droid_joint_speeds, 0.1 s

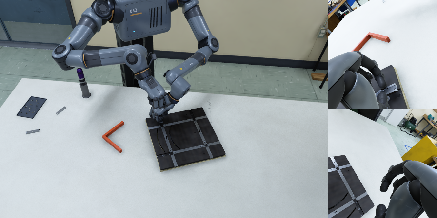R joints 49 60 -41 116 56 -74 40, 608 -149 275, 0 0 -100, 95 32 0, 12, tips 17 26 108, 26 66 109, 6 44 75, -13 40 66. L joints 41 22 -56 93 66 -64 -28, 479 -91 40, -7 1 -100, -2 100 1, 2, tips 17 -31 107, 25 -55 110, 6 -44 69, -13 -41 61. Torso joints 656. Base. Camera 1340 -446 1087, -63 28 -73, 41 91 0

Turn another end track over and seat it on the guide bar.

[0.00, 0.00, 0.00, 0.00, 0.00, 0.00, 0.00, 0.87, 0.000, 0.000, 0.000, 0.000, 0.000, 0.000, 0.000, 0.000, 0.000, 0.000, 0.000, 0.000, -0.03, 0.00, -0.02, -0.01, -0.01, 0.03, -0.02, 1.00, 0.000, 0.000, 0.000, 0.000, 0.000, 0.000, 0.000, 0.000, 0.000, 0.000, 0.000, 0.000, 0.000, 0.000, 0.000, 0.00]
